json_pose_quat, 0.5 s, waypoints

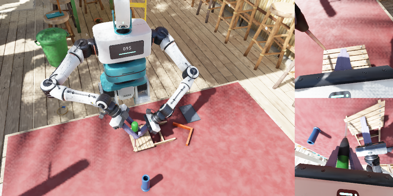R 554 -65 190, 37 53 -77, -82 57 0, 35. L 476 -55 40, 1 -72 -69, -100 0 -1, 0. Base. Camera 1231 -249 1186, -66 23 -72, 32 95 1
{"right": {"position": [0.554, -0.065, 0.190], "rotation": [0.303, -0.435, 0.833, 0.159], "gripper": 0.035}, "left": {"position": [0.476, -0.055, 0.040], "rotation": [0.273, 0.650, -0.651, 0.281], "gripper": 0.000}, "base": [0.000, 0.000, 0.000]}

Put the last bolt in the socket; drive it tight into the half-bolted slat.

{"right": {"position": [0.555, -0.065, 0.180], "rotation": [0.303, -0.435, 0.833, 0.160], "gripper": 0.000}, "left": {"position": [0.474, -0.051, 0.029], "rotation": [0.270, 0.653, -0.653, 0.272]}}
